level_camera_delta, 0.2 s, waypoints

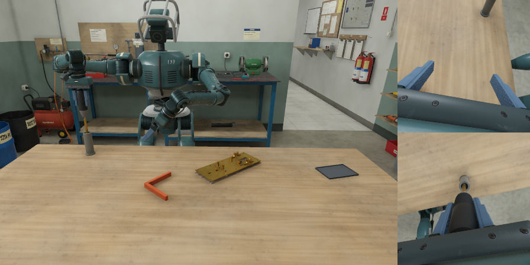R -544 324 1197, 0 100 -2, -100 0 4, 37. L -209 420 1058, -63 76 13, 20 0 98, 110. Base. Camera 1347, 0 37 93, 100 0 0

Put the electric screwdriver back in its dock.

R499556503500499500490 L500500501 B500500500
